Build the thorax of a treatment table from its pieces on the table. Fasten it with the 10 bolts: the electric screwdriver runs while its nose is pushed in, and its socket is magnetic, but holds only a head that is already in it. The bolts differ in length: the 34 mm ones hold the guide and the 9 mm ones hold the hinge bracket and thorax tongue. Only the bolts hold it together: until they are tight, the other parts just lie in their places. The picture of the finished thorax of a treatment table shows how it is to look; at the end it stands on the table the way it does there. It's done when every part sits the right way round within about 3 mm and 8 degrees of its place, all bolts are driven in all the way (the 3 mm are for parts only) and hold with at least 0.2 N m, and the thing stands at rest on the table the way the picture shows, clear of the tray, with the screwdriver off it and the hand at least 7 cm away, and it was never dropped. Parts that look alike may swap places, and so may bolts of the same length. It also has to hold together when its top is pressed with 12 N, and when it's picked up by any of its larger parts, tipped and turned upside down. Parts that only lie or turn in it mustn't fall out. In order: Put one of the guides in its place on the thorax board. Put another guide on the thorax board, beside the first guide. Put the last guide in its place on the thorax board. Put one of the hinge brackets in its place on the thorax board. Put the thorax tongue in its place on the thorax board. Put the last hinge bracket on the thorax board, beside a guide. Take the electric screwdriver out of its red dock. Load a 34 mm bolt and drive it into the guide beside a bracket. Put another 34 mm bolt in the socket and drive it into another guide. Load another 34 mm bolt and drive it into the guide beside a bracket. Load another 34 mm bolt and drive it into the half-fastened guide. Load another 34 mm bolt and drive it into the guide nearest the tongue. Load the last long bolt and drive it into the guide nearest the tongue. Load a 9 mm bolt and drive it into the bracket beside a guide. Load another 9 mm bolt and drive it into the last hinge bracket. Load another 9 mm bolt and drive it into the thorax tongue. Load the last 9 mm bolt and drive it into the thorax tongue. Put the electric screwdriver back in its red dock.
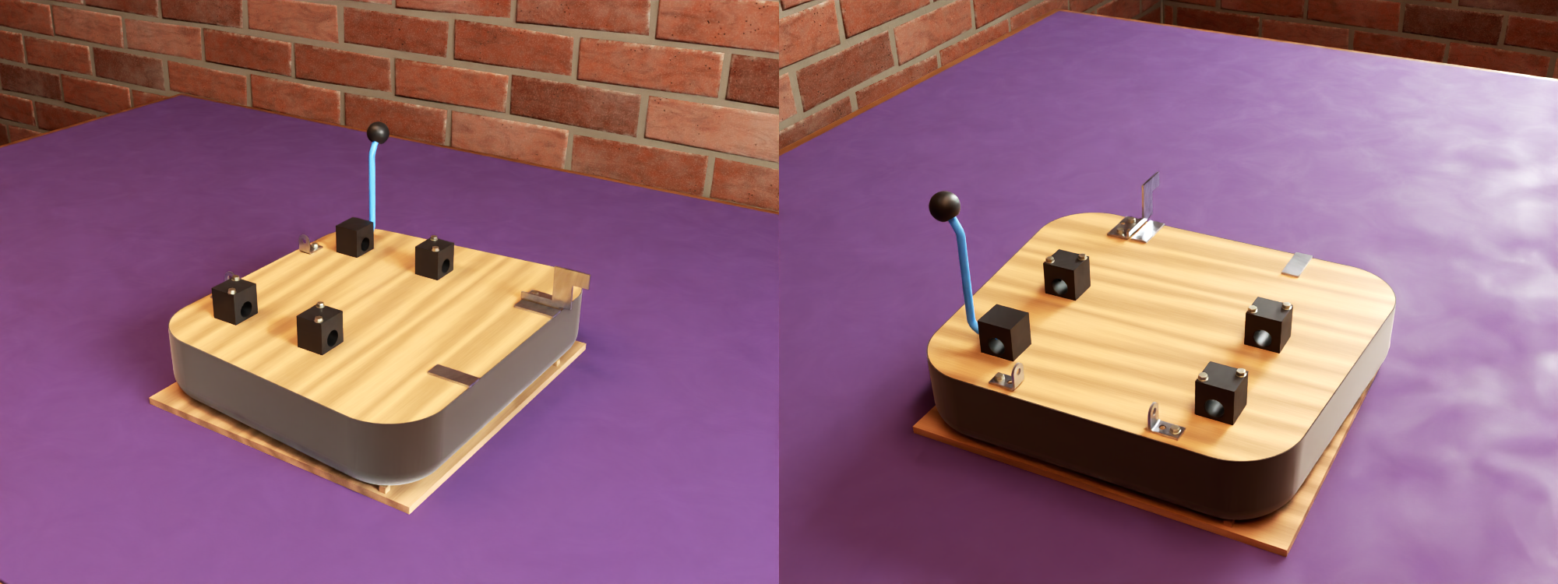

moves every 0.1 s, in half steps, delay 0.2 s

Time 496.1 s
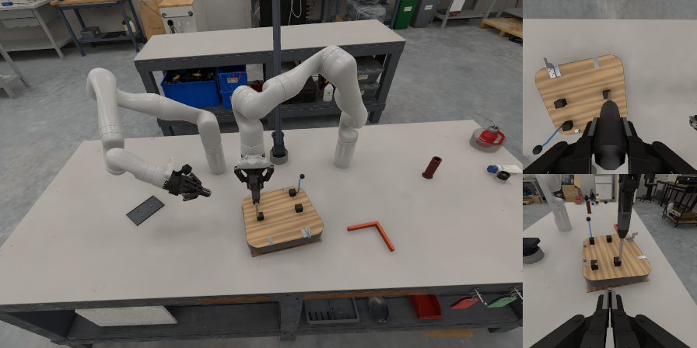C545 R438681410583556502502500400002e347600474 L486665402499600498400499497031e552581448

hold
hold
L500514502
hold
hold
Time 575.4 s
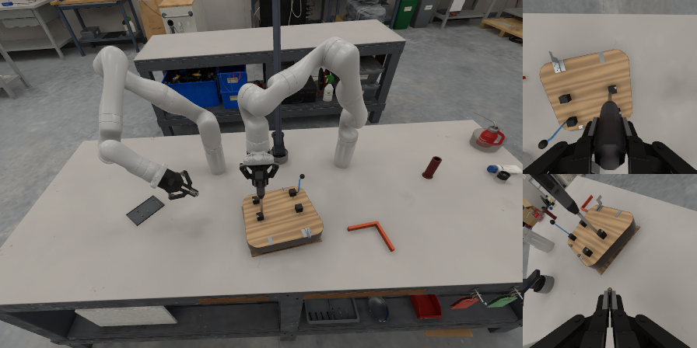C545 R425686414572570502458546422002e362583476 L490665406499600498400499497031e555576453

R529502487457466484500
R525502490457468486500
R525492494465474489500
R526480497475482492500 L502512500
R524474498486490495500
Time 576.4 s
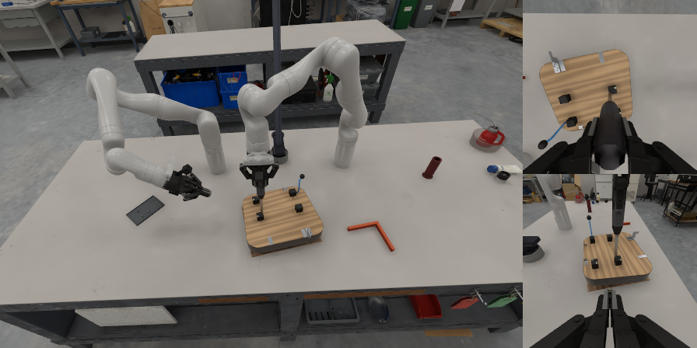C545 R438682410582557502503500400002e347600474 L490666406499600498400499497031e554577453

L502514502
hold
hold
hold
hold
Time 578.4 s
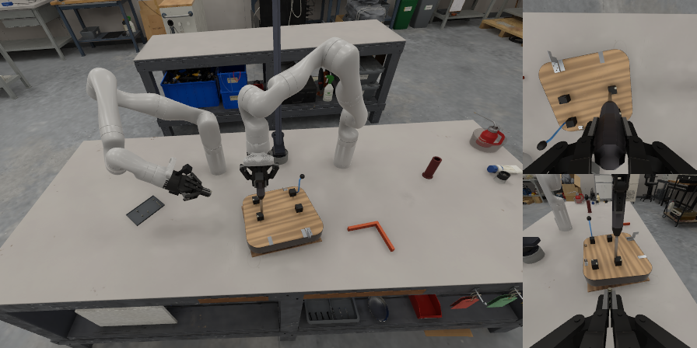C545 R438681410582557502503500400002e347600474 L490666406499600498400499497031e554577453

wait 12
L504510502
L504496502
L502478502500500500500
L489452505501500508500
L471418509500500520500
L446406515498500536500
L434416520497500548500
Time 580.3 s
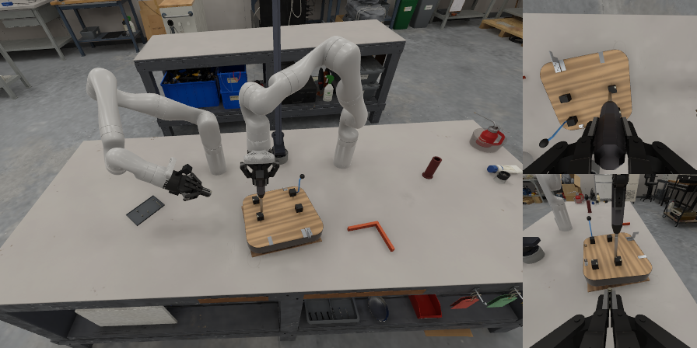C545 R438681410582556502503500400002e347600474 L489662407497600498400497497031e556576454

L432420521499500552500
L436430520497500548500
L444458515498500538500
L453482509499500526500
L470502503501500514500
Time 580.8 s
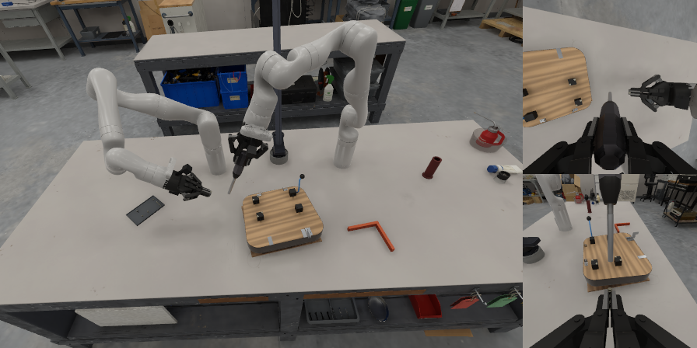C545 R438681410583556502503500400002e347600474 L475643411463593497407463497031e569567461

L482508500
L492510499
hold
hold
hold
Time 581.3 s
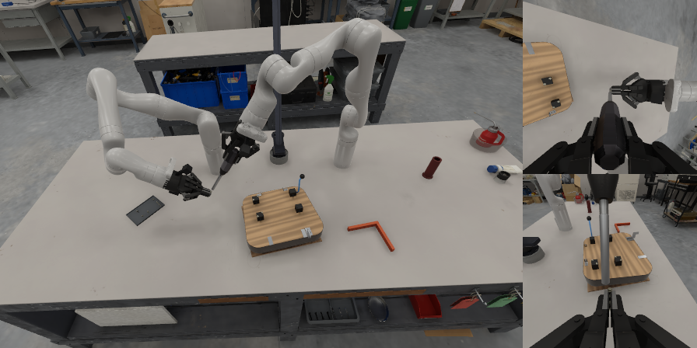C545 R438681410582556502503500400002e347600474 L466641413449586497414449497031e571567461

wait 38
R500500502
R501498506
R503498508
R503498506
R502496504
hold
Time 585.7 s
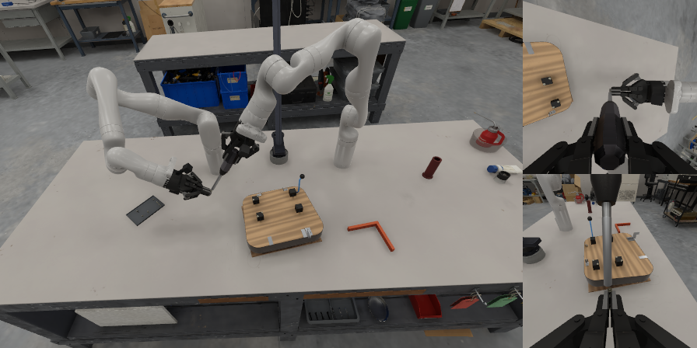C545 R439681411582557502503500400002e347600475 L466641413449586497414449497031e571567461

hold
hold
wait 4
R502500500
R504496500
R506490501
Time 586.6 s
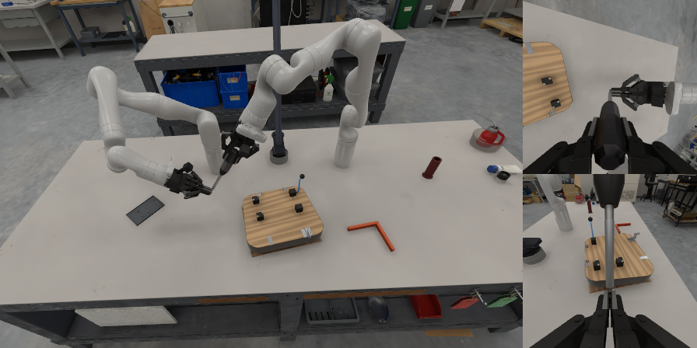C545 R439681412582556502503500400002e347599475 L466641413449586497414449497031e571567461

R508486501
R508484501
R510484501
R510486501
R506494503
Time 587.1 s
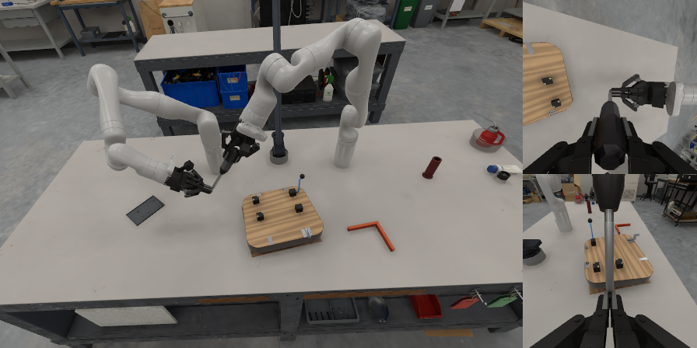C545 R440678412582557502502500400002e348598476 L466640413449586497414449498031e571567461

R502502502
R498508502 L498508502
R498508500
R498504500
hold
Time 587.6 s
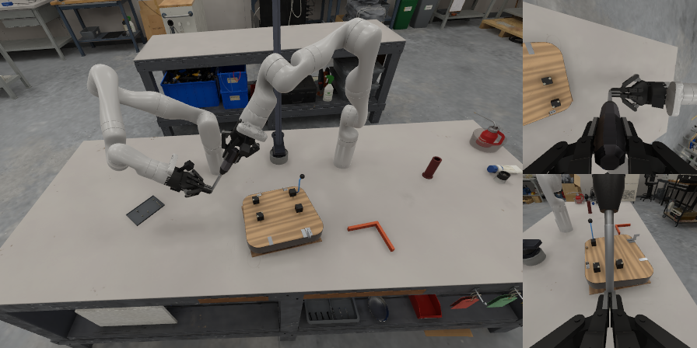C545 R440679412582557502503500400002e348598476 L466640413449586497414449497031e571567461

hold
hold
hold
hold
hold
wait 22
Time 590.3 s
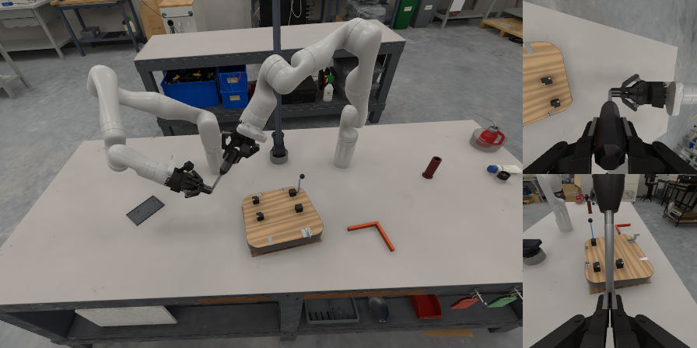C545 R440679412582557502503500400002e348598475 L466641413449586497414449497031e571567461

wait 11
R500500500500500500514
R500500500500500500506
hold
hold
R498500500
R486500501
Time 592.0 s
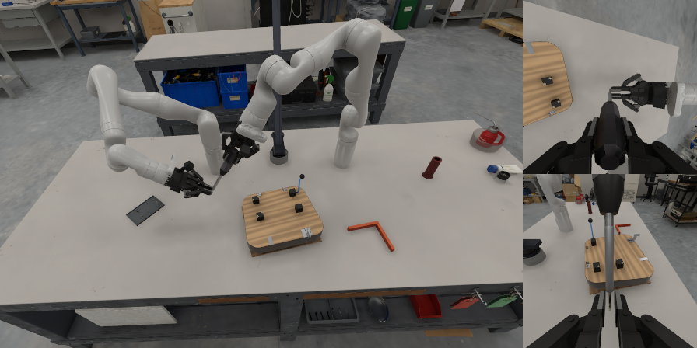C545 R440679412582557502503500400012e348598475 L466641413449586497414449497031e571567461

R470498499
R454498502510506503500
R445498507520514506500 L502498500
R449506511531524511500 L512498499500500498500
R458516514541532514500 L526500499499500494500
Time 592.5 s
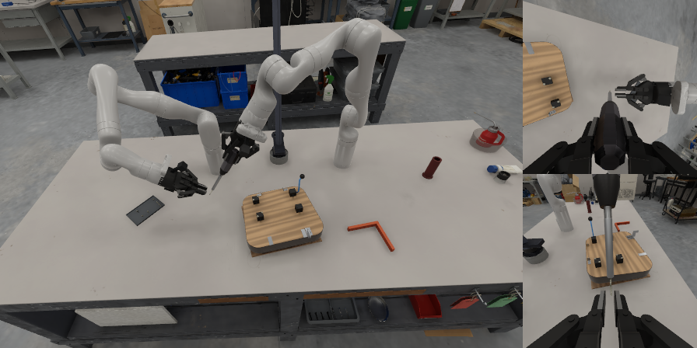C545 R434679412582557502501503400012e348598478 L466641413449586497414449497031e571567461

R466522515547534515500 L550502499499500488500
R467522513547538515503 L570504503502500482500
R467522513545540516500 L591506499502500478500
R467524513543540516500 L605510494501500474500
R467522513543540516496 L611516491501500472500
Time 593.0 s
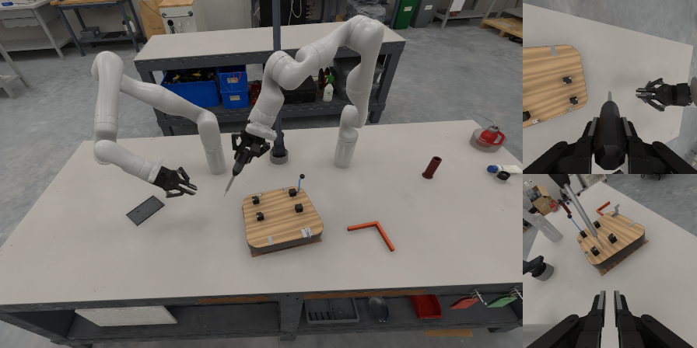C545 R422684416575566502467539414012e356588480 L478642413458591497409458497031e573565463

R464520515541542516500 L607516496501500472500
R464520515538544518500 L605514496501500470500
R465522513538544518500 L607510494501500472500
R465522511536544518500 L603508494503500474500
R463522512535546515500 L595508497503500474500
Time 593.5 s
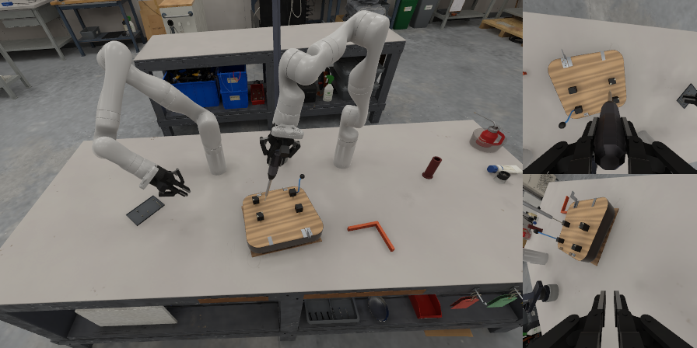C545 R414689419566575501436557448011e367578478 L504645412480598497402480497031e578563468

R462522514535548515500 L572514499500500480500
R464522515534548517500 L548524501499500486500
R466522515532548517500 L524528500
R467520513530550517500 L510526503
R467522513529552517500e525488494 L502514502
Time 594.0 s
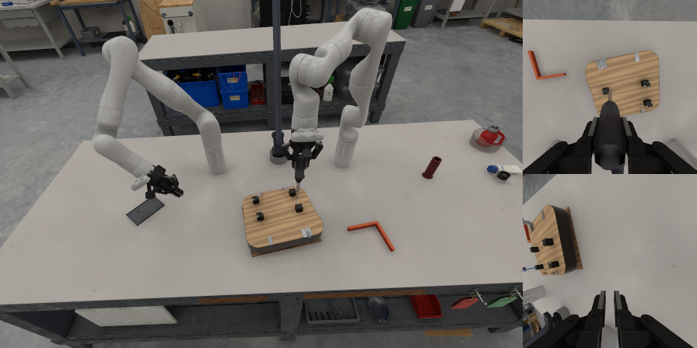C545 R403695423554584502416554506011e376573475 L526650411499600498400499497031e580562470

R467524513527552517500
R466524515527552517500
R465522513525552516500
R463522512523554516500
R463522512523554516500
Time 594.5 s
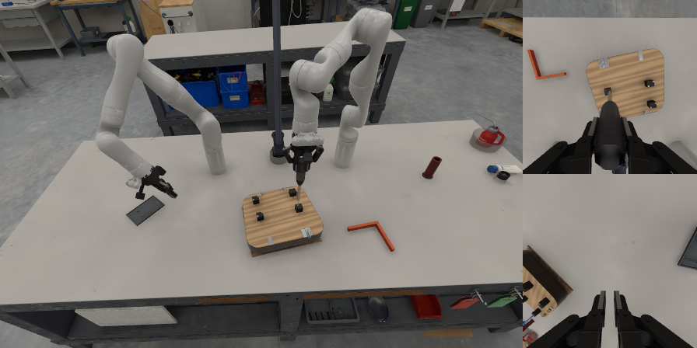C545 R394701427542591501425535557011e383570473 L526653411500600498400500497031e580562470

R465520513521554516500
R466522515519554516500
R466524515519556516500
R467522513517556516500
R466522515514556517500
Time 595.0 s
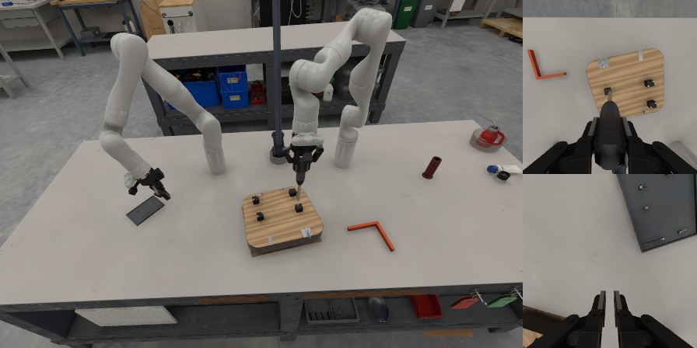C545 R385707431530595500461512591011e388569469 L526653411500600498400500497031e580562470

R466522515512558517500
R466522517513558515500
R466522517511558515500
R466522515508558517500
R466522515506558517500
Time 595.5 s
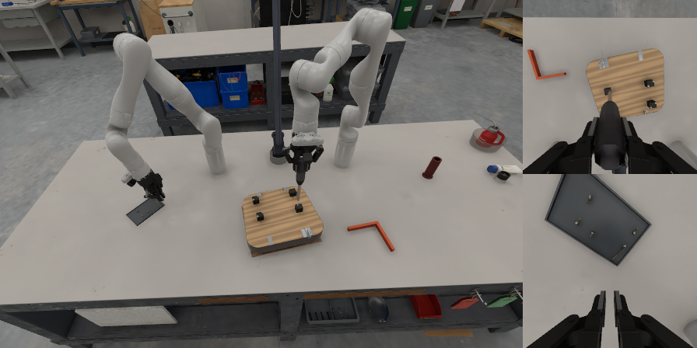C545 R377713434518598500507499600011e393568464 L526653411500600498400500497031e580562470

R464520515505556515500
R469518513505552515500
R473518511503544512500
R481522510501536510500
R489524507501522506500
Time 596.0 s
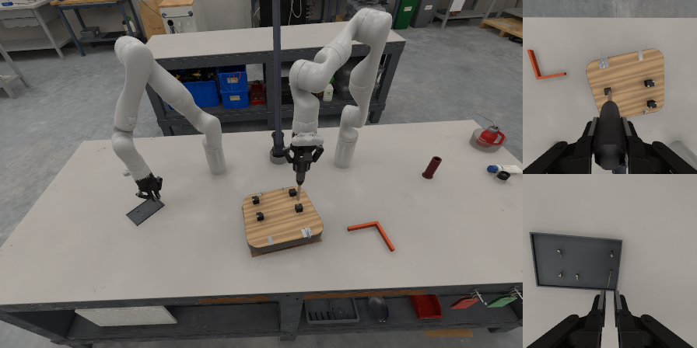C545 R367719438503600500560498580011e396569458 L526653411500600498400500497031e580562470

R500522502
R500514500
hold
L500498500500500498500
hold
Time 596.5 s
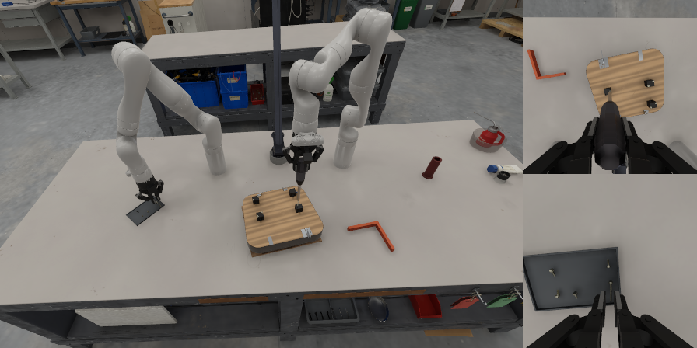C545 R365724439500600500570500571011e395572453 L526653411500600498400499497031e580562470

hold
hold
hold
hold
hold
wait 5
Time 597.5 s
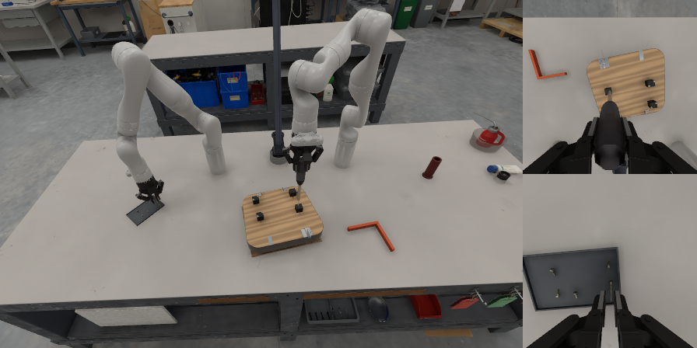C545 R365724439500600500570500571011e395572453 L526653411500600498400500497031e580562469

hold
hold
hold
hold
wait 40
R500502500
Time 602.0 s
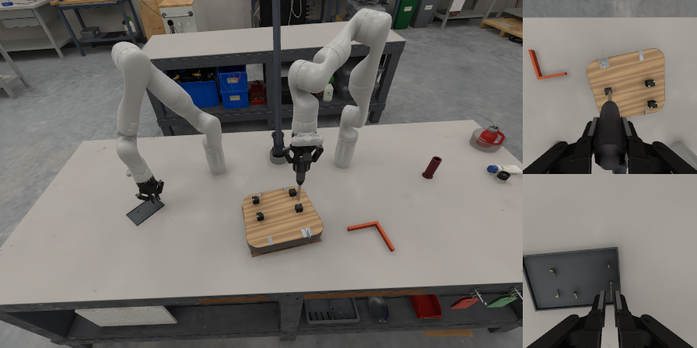C545 R365724439500600500570500571011e395572453 L526653411500600498400500497031e580562469

R500506498 L498504500
R500514498 L498512502
R500518498 L498516502
R500518500 L498512500
R500514500 L498506500
R500510500
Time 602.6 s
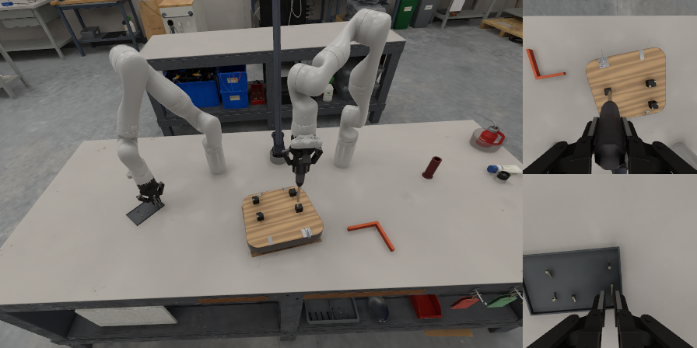C545 R365727439500600500570500571011e393574452 L526656411500600498400500497031e579562469

R500506498
hold
R500506498498500500496
hold
hold
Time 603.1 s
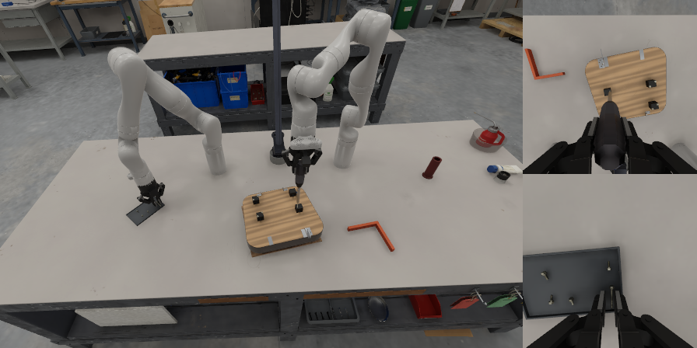C545 R365728439500600500570500571012e392575450 L525656411500600498400500497031e579562469

hold
hold
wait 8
R495504493 L500502498
L498506498
R492506495 L498508498
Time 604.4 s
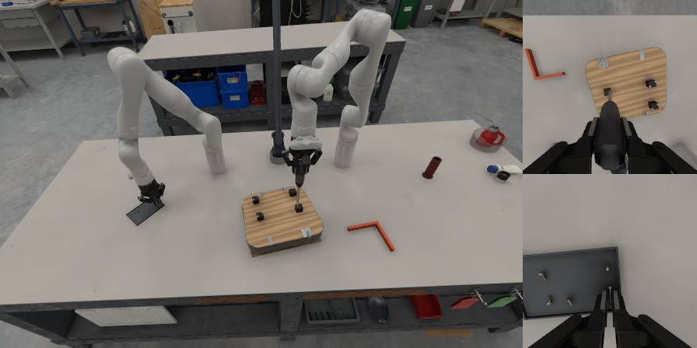C545 R366728439501600500570499571006e391575451 L525656411500600498400500497031e579562469

R494506501 L498506500
R496504504 L500506500
R496506504 L500508500
hold
hold
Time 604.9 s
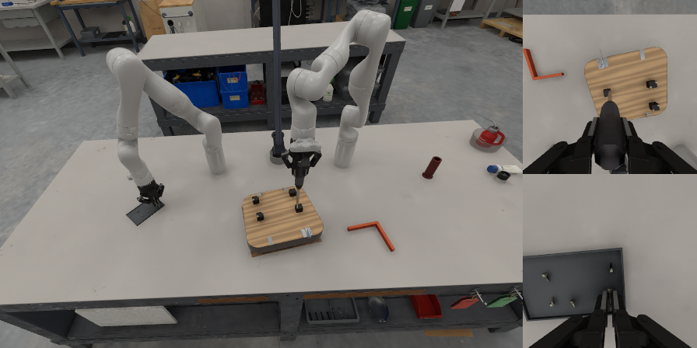C545 R365729438500600499570500571005e390575451 L525659411500600498400500497031e579563468

hold
R498506502502500500495
hold
R500506502
hold
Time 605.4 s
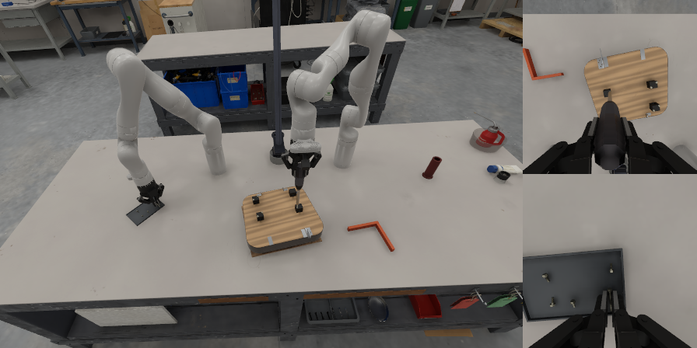C545 R365729438500600500570500571005e390575451 L525659411500600498400500497031e579563468

hold
R500506502500500500500
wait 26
L498500500
L498508500
L498514500
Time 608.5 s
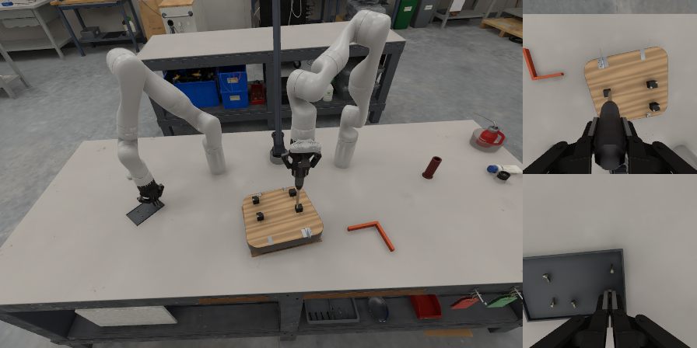C545 R364729438500600500570500572002e390575451 L525659411500600498400500497031e579563468

L500516500
L500510500
L500506500
hold
hold
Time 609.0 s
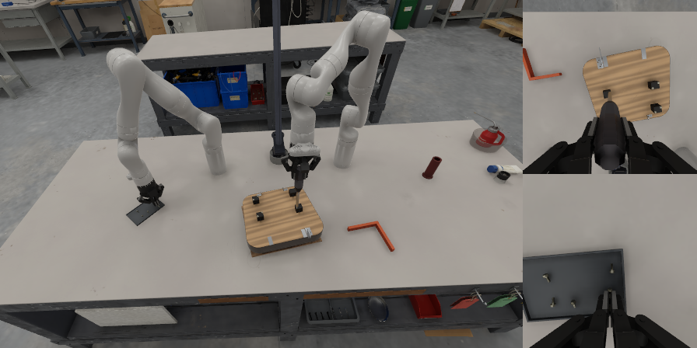C545 R364729438500600500570500572002e390575451 L525662411501600498400500497031e578563467

hold
hold
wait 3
L502498500
hold
hold
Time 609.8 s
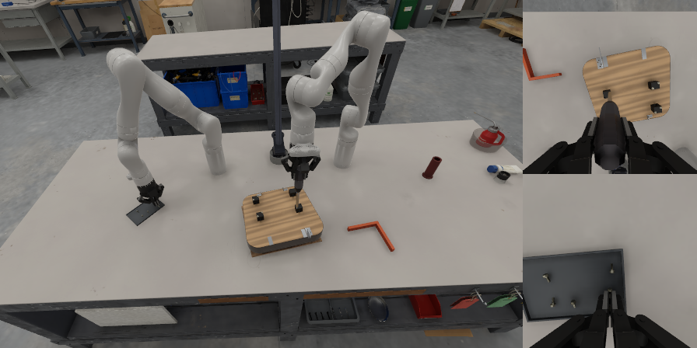C545 R364729438500600500570500572002e390575451 L525663411501600498400501497031e578563467

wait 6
L500500500
hold
hold
hold
hold
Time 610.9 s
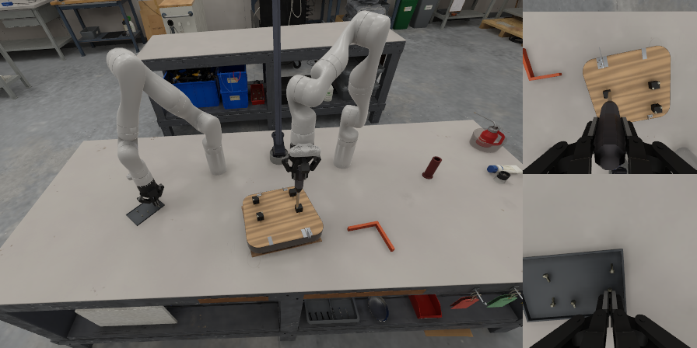C545 R364729438500600500570500572002e390575451 L525663411500600498400500497031e578563467

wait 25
L500500500
R500502502 L500504502
R502500502 L502508502
R500494502 L502512504
R500490502e503492510 L504512504
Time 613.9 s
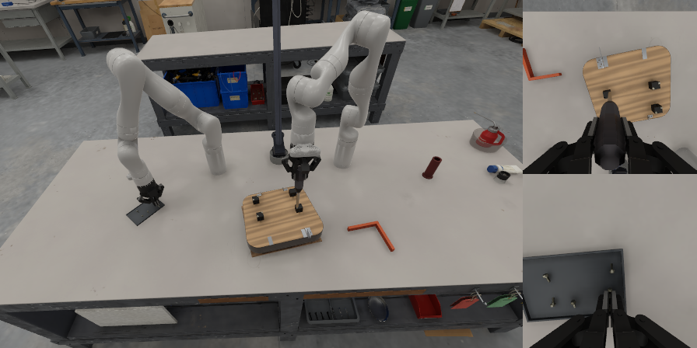C545 R364729438500600500570500572002e390575451 L525663411500600498400500497031e578563467

R498478498 L504514504
R502468498500498500500 L502512504
R515448493500488498500 L502512502
R531434487501474492500
R549422477499458490500
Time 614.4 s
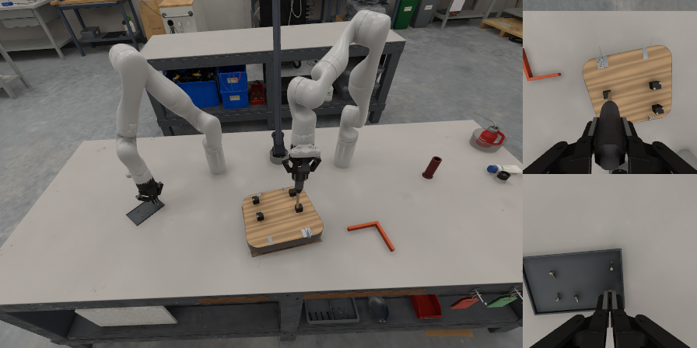C545 R364726439500600500570501572002e393573454 L525665411500600497400500497031e579563468

R563420470499446486500 L504512502
R571424469498440484500
R575428471496440483500
R577434473492440483500
R573438473492440483500 L500510504
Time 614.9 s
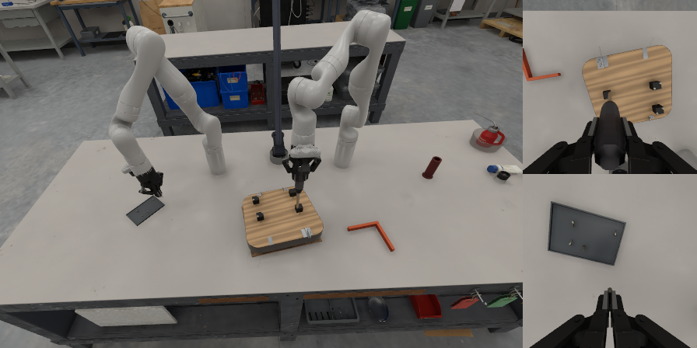C545 R378705433509600500537497593002e406564466 L526665411500600497400500497031e579563468

R567446474490440483500
R557452471488440483500 L500510502
R548462477488442483500e483500514
R544470482486444483500 L502512502
R540480486484444482500e467504511
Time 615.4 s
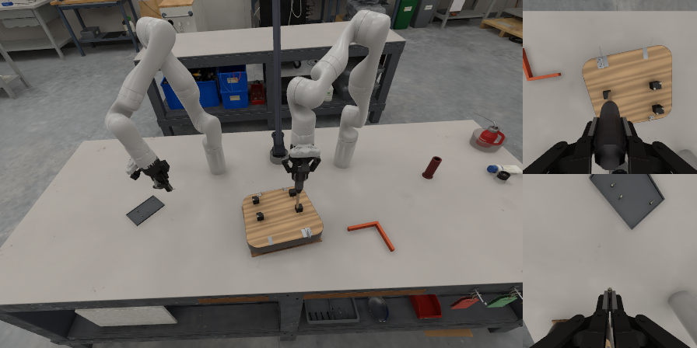C545 R395690426522598500483504599002e411560475 L525665412500600497400500497031e579563468

R536488485482444482500e453508511 L502510502
R531496487480444482500e439514512
R529502489480446482500e437516510 L502512502
R525502490477448484500
R523504492477450486500
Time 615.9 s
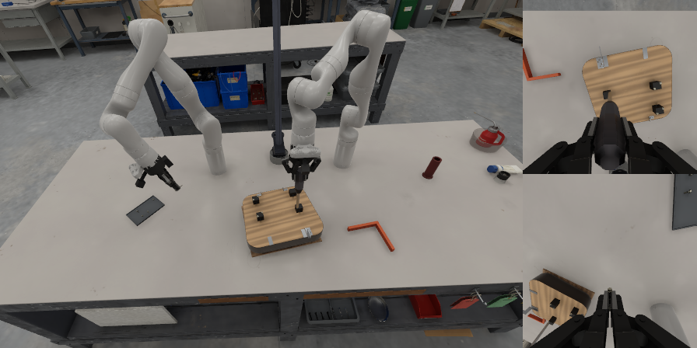C545 R405685422536593501439523576002e402562478 L525665411500600497400500497031e579563468

R521504492475452486500
R523502490475452484500e452520499
R523500490473452483500 L502512502
R525502492471450485500
R523502492469452485500 L500512502
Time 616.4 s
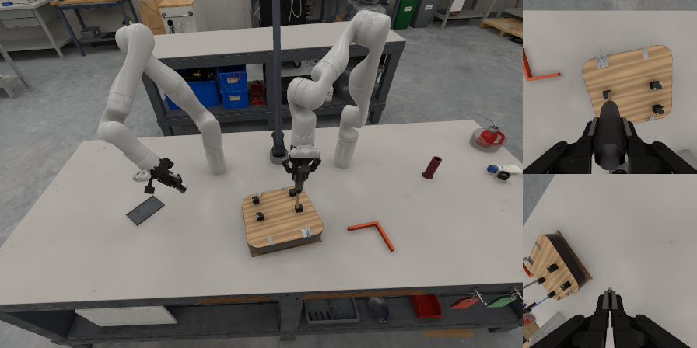C545 R411685420546589501418542538002e390566478 L525665411500600497400500497031e579563468

R525502490469452485500
R523502490468452483500
R525502490466452483500
R525502490463454484500e438540502
R527502491463454484500 L502512504
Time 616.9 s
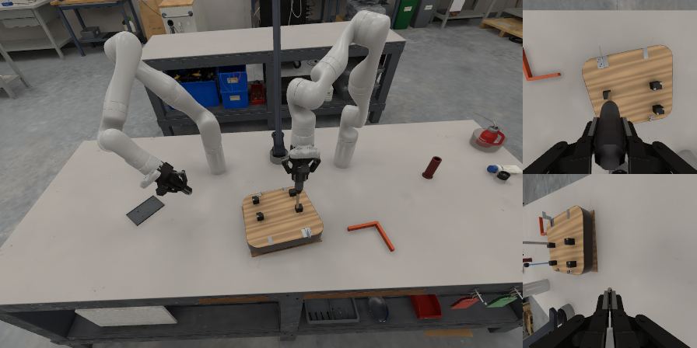C545 R418686417559581502421558481002e377572477 L525665411500600497400500497031e578563467

R525504490461456484500
R525502490460456482500 L502512502
R527502491459458484500 L502514502
R527502491459460484500
R527502491457460484500
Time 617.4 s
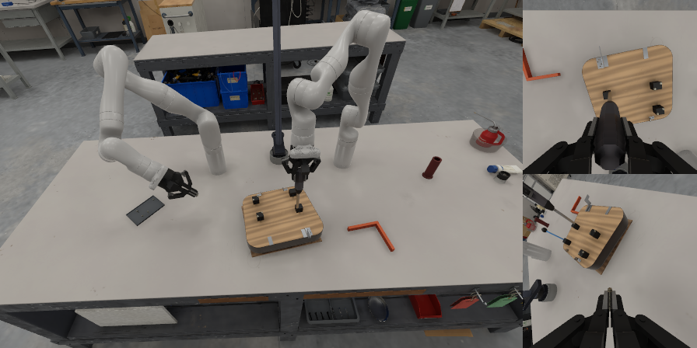C545 R424686415568573502444553436002e361584477 L525665411500600497400500497031e578563468

R525502490455460484500
R525502490455462484500
R523502490457466486500
R523498492461472486500
R525486494471480489500
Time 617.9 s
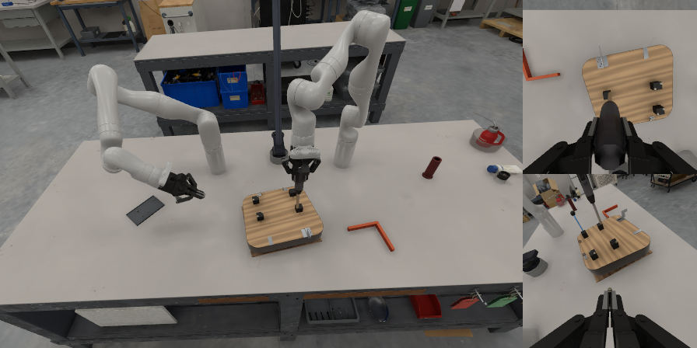C545 R432687412578562503485523404002e347600476 L525666411500600497400500497031e578563467

R524478498482488494500
R520476498492494497500
R514482499 L504512504
R508490501
R502498502500500500500
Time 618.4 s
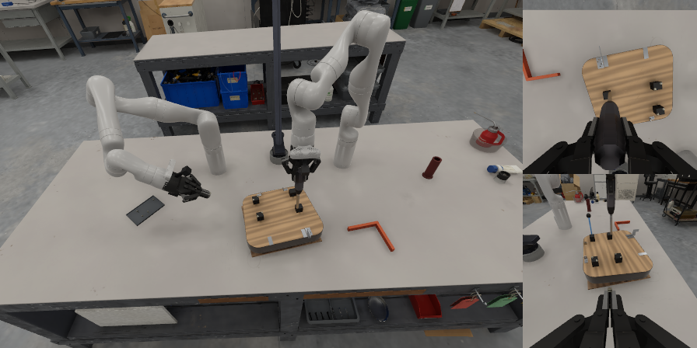C545 R437684410582557502502501400002e342607475 L525666411500600497400500497031e578563467

L502512502
hold
R500500500
hold
L502512502
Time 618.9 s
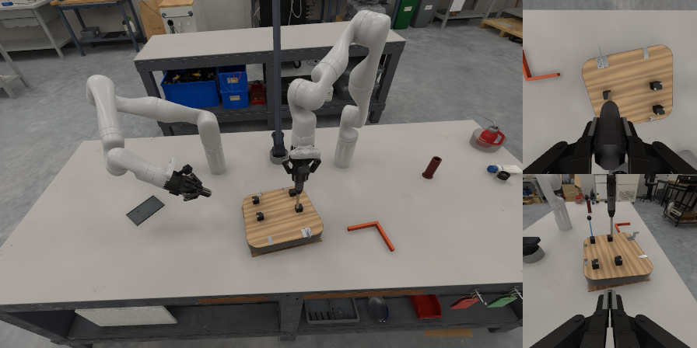C545 R438682411583556502503500400002e342607475 L526666411500600497400500497031e579563468

hold
L502514502
hold
hold
hold
